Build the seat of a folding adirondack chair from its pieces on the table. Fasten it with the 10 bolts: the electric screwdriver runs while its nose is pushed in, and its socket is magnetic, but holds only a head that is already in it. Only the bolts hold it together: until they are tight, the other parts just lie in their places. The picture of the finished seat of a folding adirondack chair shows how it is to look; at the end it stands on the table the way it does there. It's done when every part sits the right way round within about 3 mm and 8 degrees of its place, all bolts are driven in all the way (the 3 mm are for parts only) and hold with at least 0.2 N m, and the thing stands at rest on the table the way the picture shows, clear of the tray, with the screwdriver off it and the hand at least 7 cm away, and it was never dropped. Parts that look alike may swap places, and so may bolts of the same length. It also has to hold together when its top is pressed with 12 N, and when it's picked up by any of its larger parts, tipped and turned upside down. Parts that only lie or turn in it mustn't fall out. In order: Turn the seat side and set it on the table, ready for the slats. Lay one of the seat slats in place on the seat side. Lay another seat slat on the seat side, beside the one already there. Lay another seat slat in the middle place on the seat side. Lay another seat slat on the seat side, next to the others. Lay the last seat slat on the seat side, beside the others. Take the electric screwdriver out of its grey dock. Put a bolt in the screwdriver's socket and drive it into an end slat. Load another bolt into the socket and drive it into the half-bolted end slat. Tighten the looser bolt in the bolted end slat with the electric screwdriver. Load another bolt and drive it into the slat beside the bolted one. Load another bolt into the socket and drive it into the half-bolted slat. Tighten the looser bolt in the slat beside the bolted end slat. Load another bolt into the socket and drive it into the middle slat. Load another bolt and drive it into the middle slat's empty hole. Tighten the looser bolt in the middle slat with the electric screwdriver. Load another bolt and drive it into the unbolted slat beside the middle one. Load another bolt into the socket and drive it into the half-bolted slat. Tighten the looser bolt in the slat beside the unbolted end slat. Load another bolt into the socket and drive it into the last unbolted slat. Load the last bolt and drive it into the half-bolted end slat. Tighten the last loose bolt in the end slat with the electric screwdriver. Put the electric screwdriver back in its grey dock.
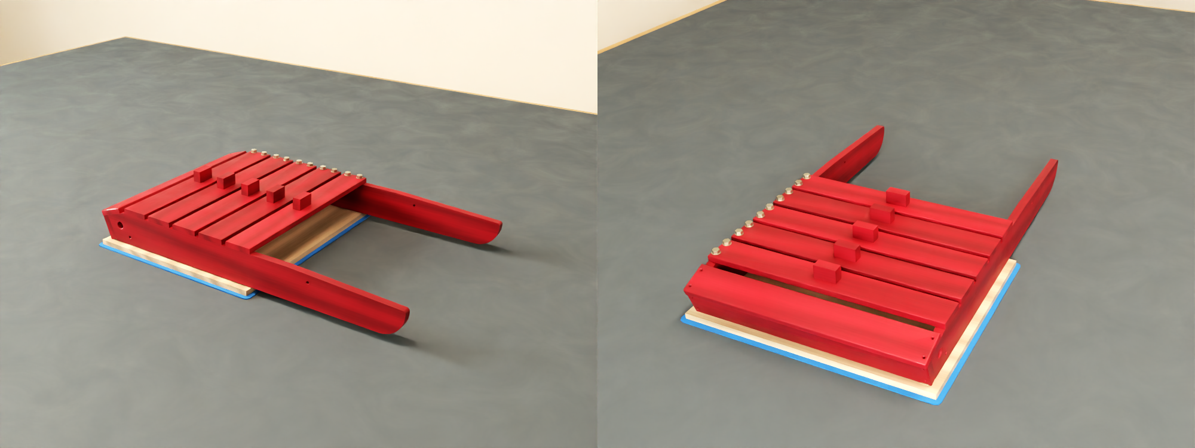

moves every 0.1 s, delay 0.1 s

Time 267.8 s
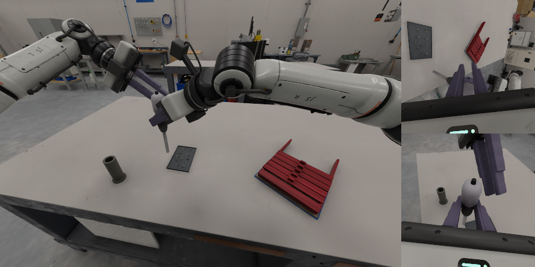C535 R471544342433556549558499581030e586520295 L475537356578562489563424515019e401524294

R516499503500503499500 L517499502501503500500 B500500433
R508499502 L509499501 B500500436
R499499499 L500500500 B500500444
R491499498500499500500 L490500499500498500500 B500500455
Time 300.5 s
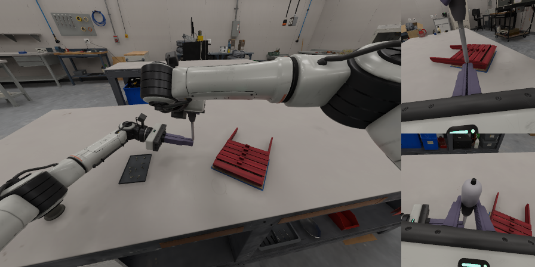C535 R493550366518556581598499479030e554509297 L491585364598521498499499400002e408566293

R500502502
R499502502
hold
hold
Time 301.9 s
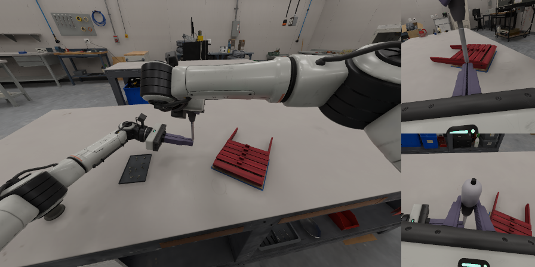C535 R493550366519556581598498479030e554509297 L491585364598521498499499400002e408566293

R498506500
hold
R499504499
hold
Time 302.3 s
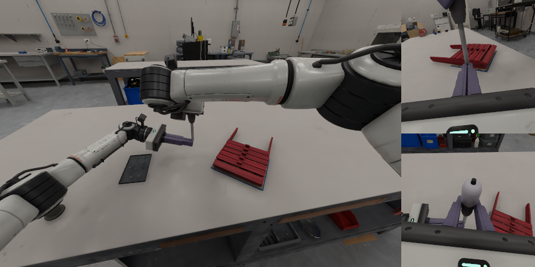C535 R493551366519556581598498479030e553510297 L491585364598521498499499400002e408566293

R500502500
R500501500
R501500500
R501499500
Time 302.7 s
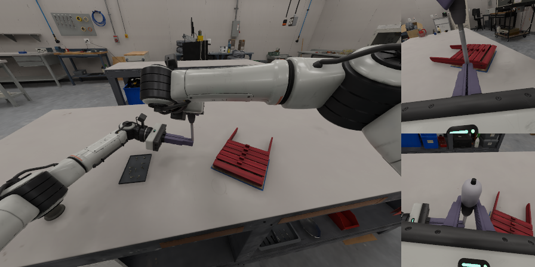C535 R493551366518556581598498479030e553510297 L491585364598521498498499400002e408566293

hold
R500501500
hold
hold
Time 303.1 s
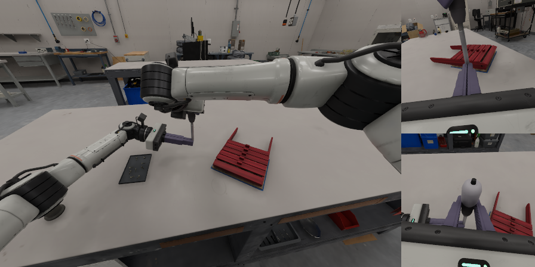C535 R493550367518556581598498479030e554510297 L491585364598521498499499400000e408566293

hold
hold
hold
hold
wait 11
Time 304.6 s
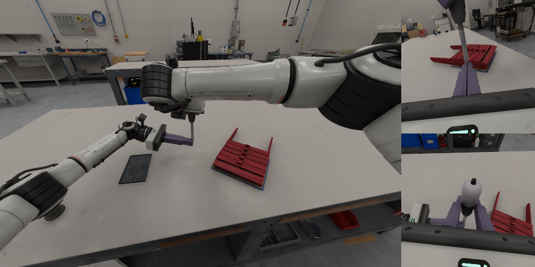C535 R493551366518556581598498479030e554510297 L491585364598521498499499400000e408566293

hold
hold
hold
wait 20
L500499500500500499517
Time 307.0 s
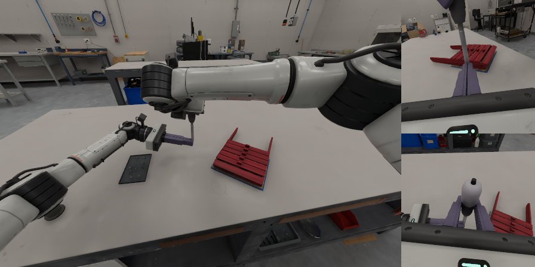C535 R493551367518556581598498479030e554510297 L491585364598521498499499400000e408566293

hold
hold
hold
hold
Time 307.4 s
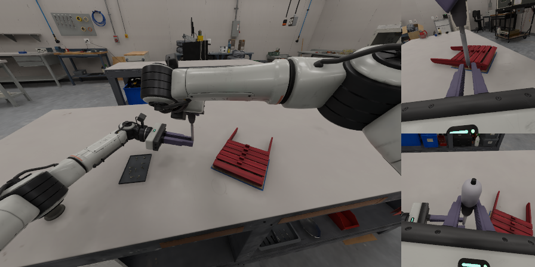C535 R493551366518557580598498479030e554510297 L491584364598520498499499400018e409567293

R500497500 L496501499499500501500
R500495500 L490499499
R500492500 L482497497497499504500
R501490500 L474497494492497509500
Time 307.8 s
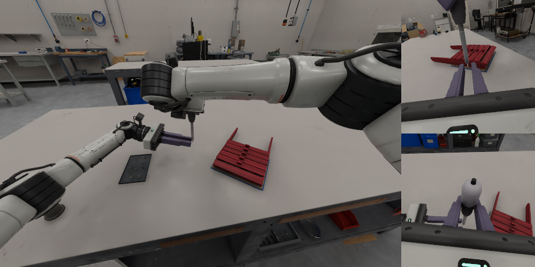C535 R493550367518557580598498479030e554510297 L488584364598521498499497400018e407566293

R505489501 L469498491487495515500
R512489504 L468501488483494520500
R520492508 L470504486480491523500
R528496510 L472506484480488524500
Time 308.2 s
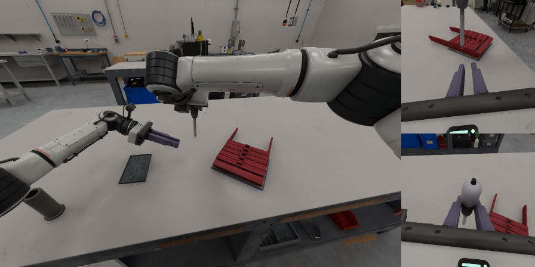C535 R497546368518557580598498479030e556508296 L475584360590545500511477403018e396558289

R533500511 L473506484481486524500
R534503512 L473506484481485525493
R535505513500501500500e527502497 L473506483483483525500e490470495
R535506513 L474507483485482524500
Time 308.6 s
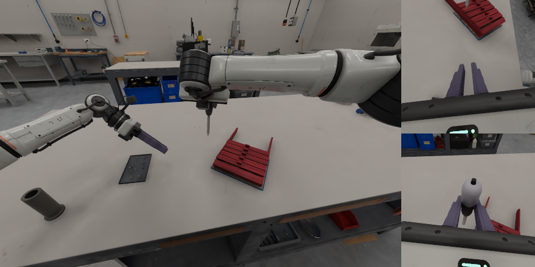C535 R511547373518556581598498479030e568508296 L463587353567574500543461419018e387546285

R534507512 L473507483487480524500
R534510512 L473508483488479525500
R531513511 L473510483490478524500
R525515509 L473512483493477524500
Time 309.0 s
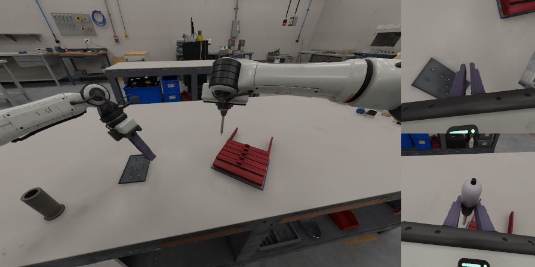C535 R526551379519556580598498478030e580511295 L451591346535594500578470445011e384536283

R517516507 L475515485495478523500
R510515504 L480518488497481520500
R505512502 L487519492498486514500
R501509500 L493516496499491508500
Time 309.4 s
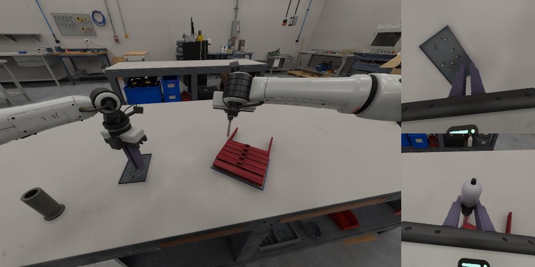C535 R533558382519556580598498478030e586515294 L441598340504600500597496474011e385531283

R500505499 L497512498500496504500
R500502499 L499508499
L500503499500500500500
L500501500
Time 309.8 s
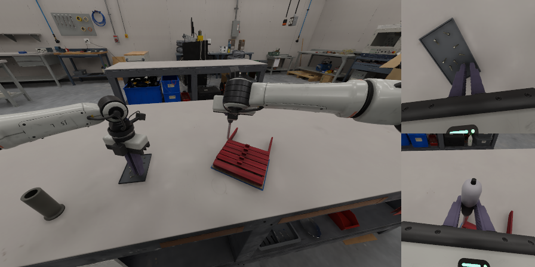C535 R533560382519556580598498478030e586517294 L440603339499600500598501480011e386532285

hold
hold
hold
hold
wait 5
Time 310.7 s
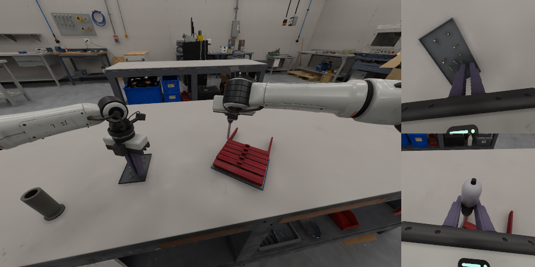C535 R533560382519556580598498478030e586517294 L440603339499600500598501480011e386533285

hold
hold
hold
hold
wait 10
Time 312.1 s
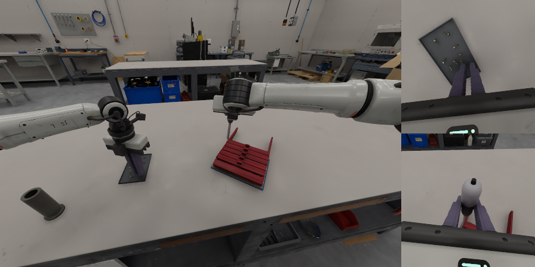C535 R533560382519556580598498478030e586517294 L440603339499600500598501480011e386533285

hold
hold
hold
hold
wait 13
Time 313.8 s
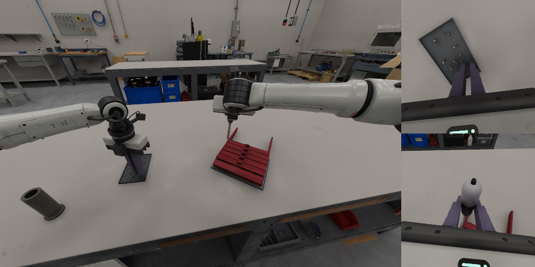C535 R533560382519556580598498478030e586517294 L440603339499600500598501480011e386533285

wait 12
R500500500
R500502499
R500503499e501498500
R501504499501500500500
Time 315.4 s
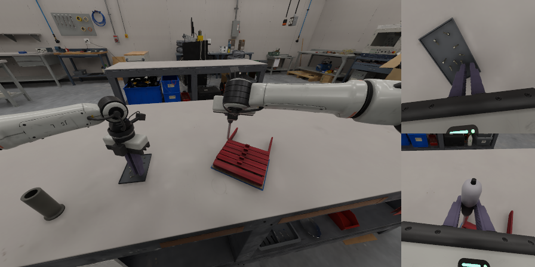C535 R533560382519556580598498478030e586517294 L440603339499600500598501480011e386533285

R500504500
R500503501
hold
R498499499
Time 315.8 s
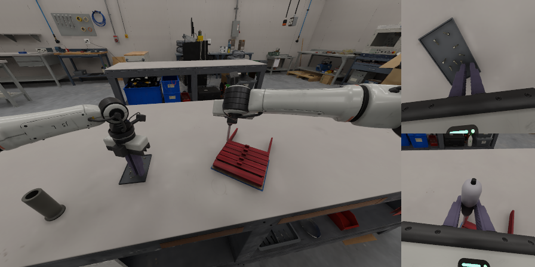C535 R533563382519556581598499478030e587518295 L440604339499600500598501480011e386533285

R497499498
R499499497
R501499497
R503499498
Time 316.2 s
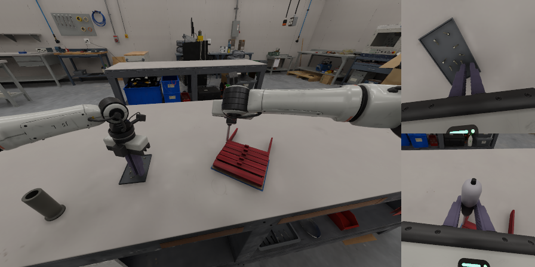C535 R533563381519556581598498478030e586518295 L440604339499600500598501480011e386533285

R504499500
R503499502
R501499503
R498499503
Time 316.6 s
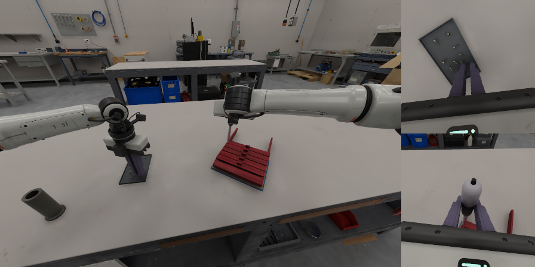C535 R534563381519556581598499478030e587518294 L440604339499600500598501480011e386533285

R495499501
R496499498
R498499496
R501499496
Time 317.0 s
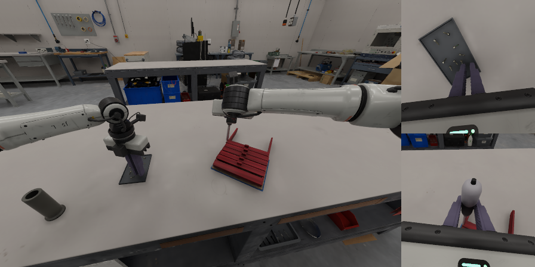C535 R533563382519556581598498478030e586518295 L440604339499600500598501480011e386533285

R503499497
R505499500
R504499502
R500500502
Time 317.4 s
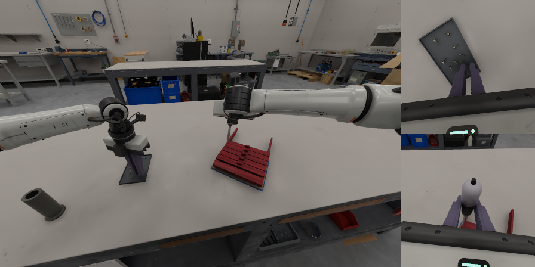C535 R534563381519556581598499478030e588518294 L440604339499600500598501480011e386533285

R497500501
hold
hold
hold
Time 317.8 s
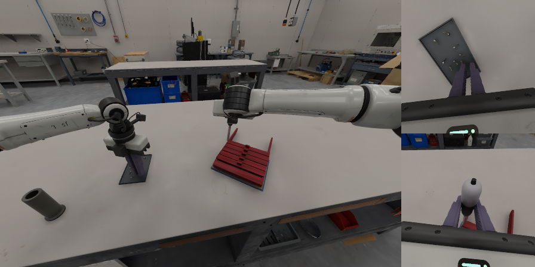C535 R534563381519556581598499478030e587518295 L440604339499600500598501480011e386533285

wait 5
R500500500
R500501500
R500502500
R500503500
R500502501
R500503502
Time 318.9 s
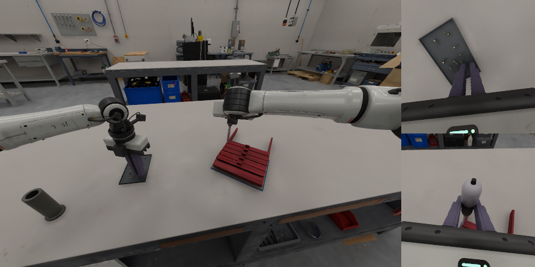C535 R534564382519556581598499478030e587519295 L440604339499600500598501480011e386533285

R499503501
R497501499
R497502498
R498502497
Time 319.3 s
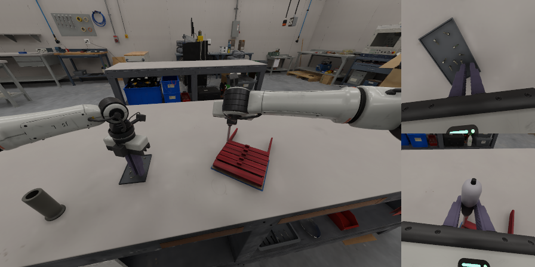C535 R533564382519556581598498478030e586519295 L440604339499600500598501480011e386533285

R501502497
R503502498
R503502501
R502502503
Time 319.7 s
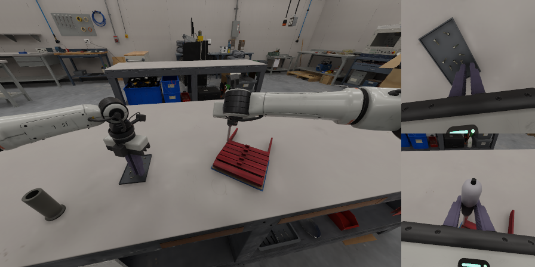C535 R534564381519555582598499478030e588519295 L440604339499600500598501480011e386533285

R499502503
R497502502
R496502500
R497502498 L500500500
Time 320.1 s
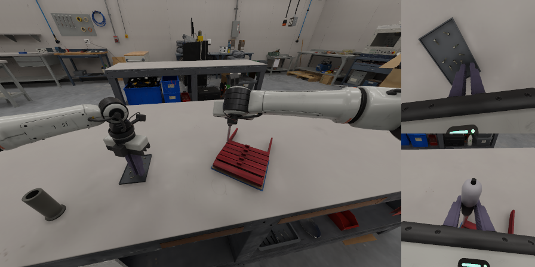C535 R534564382519556581598498478030e586519295 L440604339499600500598501480011e386533285

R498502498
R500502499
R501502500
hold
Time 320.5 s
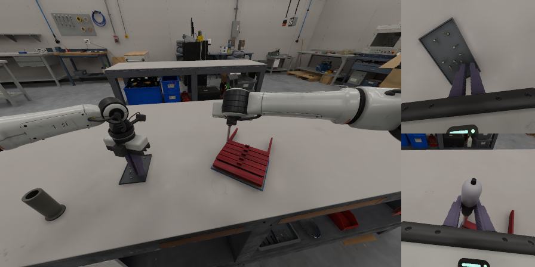C535 R533564382519555581598498478030e587519295 L440604339499600500598501480011e386533285

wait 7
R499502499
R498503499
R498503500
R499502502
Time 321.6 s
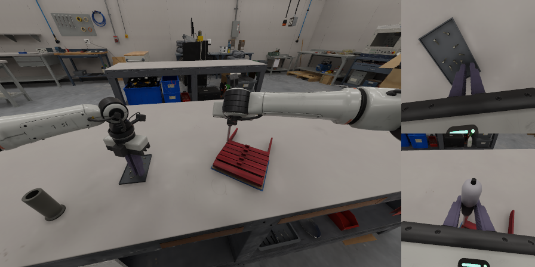C535 R533564382519555581598498478030e587519295 L440604339499600500598501480011e386533285

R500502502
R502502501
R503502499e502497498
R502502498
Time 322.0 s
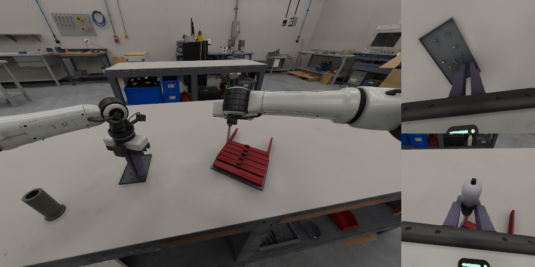C535 R534564382519556581598499478030e587519295 L440604339499600500598501480011e386533285

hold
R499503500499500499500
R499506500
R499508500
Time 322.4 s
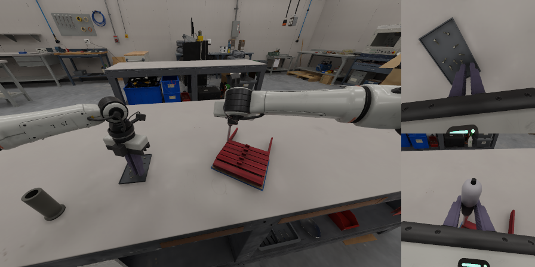C535 R534564382518555581598499478030e587518295 L440603339499600500598501480011e386533285

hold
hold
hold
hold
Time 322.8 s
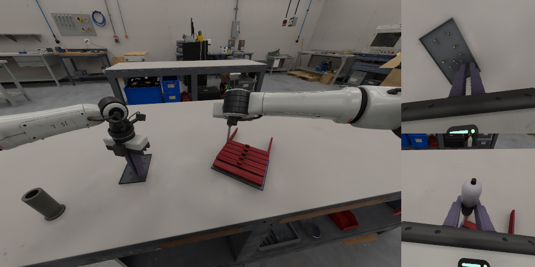C535 R534564382519555581598498478030e587518295 L440603339499600500598501480011e386533285

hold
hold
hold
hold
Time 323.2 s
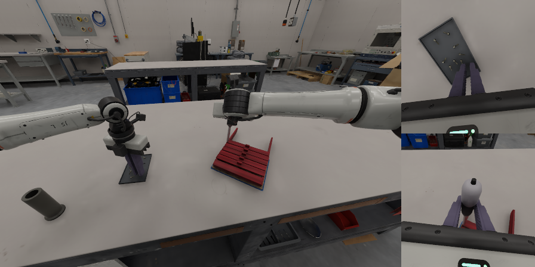C535 R534564382519555581598498478030e587518295 L440603339499600500598501480011e386533285

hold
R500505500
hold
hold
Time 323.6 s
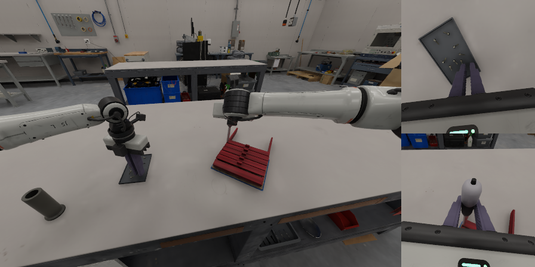C535 R534564382519555581598498478030e587518295 L440603339499600500598501480011e386533285

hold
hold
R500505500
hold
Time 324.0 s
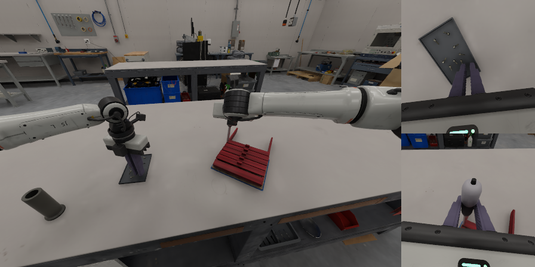C535 R534565382519555581598498478030e587518295 L440603339499600500598501480011e386533285

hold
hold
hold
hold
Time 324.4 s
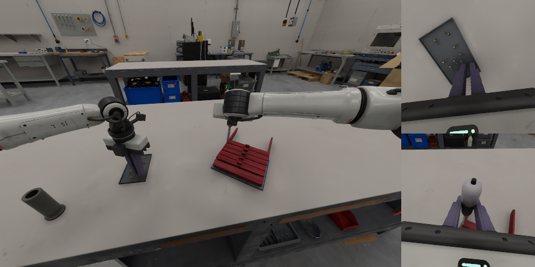C535 R534565382519555581598499478030e587518295 L440603339499600500598501480011e386533285

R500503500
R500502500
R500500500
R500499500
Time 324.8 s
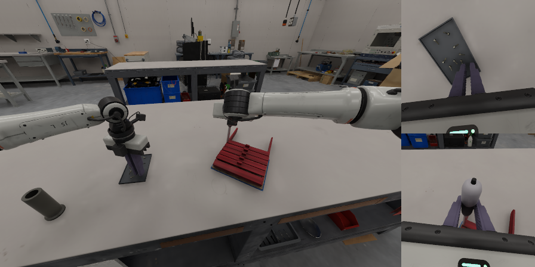C535 R534565382519555581598498478030e587518295 L440603339499600500598501480011e386533285

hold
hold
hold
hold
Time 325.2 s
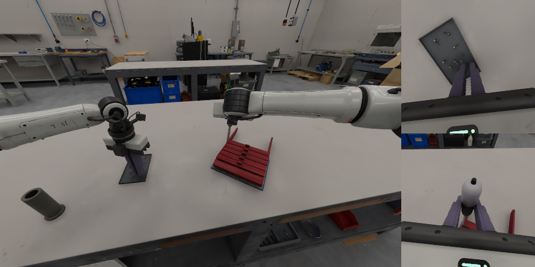C535 R534564382519556581598498479030e587518295 L440603339499600500598501480011e386533285

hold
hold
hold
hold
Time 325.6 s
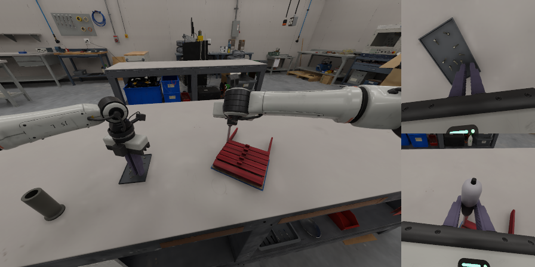C535 R534564382519556581598498479030e587518295 L440603339499600500598501480011e386533285

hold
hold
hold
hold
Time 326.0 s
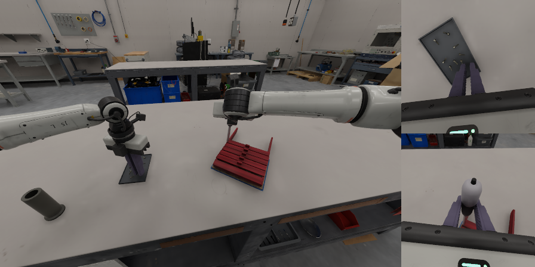C535 R534564382519556581598498479030e587518295 L440603339499600500598501480011e386533285

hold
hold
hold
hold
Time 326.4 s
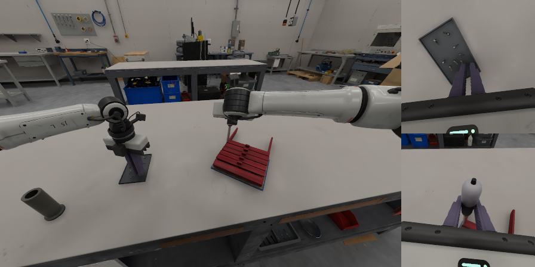C535 R534564382519556581598498479030e587518295 L440603339499600500598501480011e386533285

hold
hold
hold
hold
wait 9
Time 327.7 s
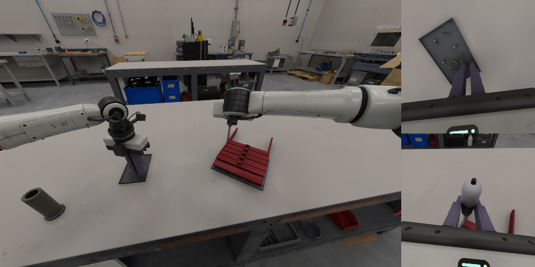C535 R534564382519556581598498479030e587518295 L440603339499600500598501480011e386533285

hold
hold
hold
hold
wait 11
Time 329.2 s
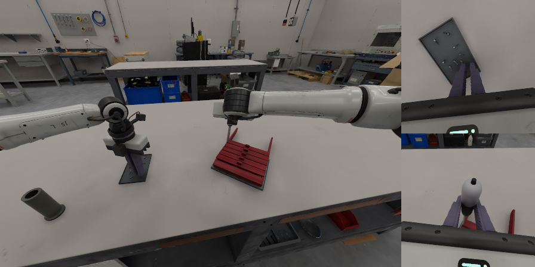C535 R534564382519556581598498479030e587518295 L440603339499600500598501480011e386533285

R498501500499500498500 L499498502500499500500
R495501501498500496500 L497493505500496500500
R492503503497500492500 L492488514499490500500
R487504505495500488500 L485483525499483500500
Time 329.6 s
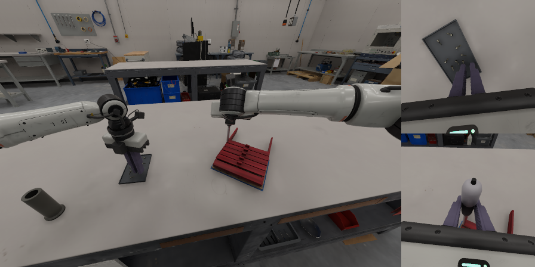C535 R532564382521556580597494478030e584518295 L439601341499600500599501484011e386532285

R484506506494500484500 L481486531499478500500
R483507506494500483500 L480495533499475500500
R484508506494500483500 L483505528499478501500
R486508506494499485500 L489514518500485501500
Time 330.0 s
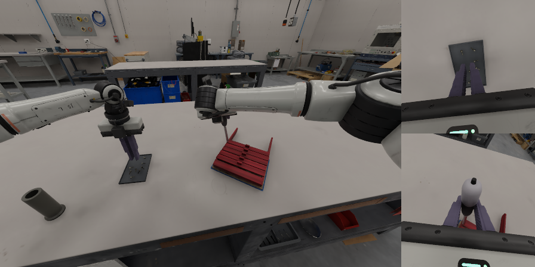C535 R525566385535556575593469480030e568517299 L430597354500600497598501518011e391531289

R489505504496499489500 L495517509501491501500
R493501503498500494500 L498513504
R495493501499500498500 L500506501
R495482499500500501500 L500502500500500500500
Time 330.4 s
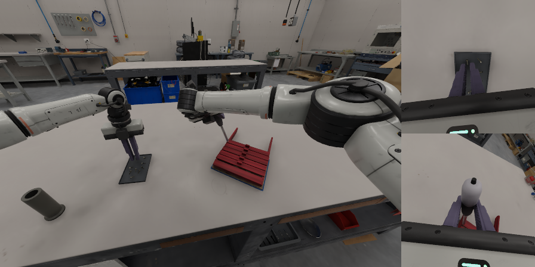C535 R520567387544555572587454482030e553519300 L428603358499600497596502530011e394533291

R490471494503500505500
R484466488506499511500
R478465480507499516500
R473466474507500519500
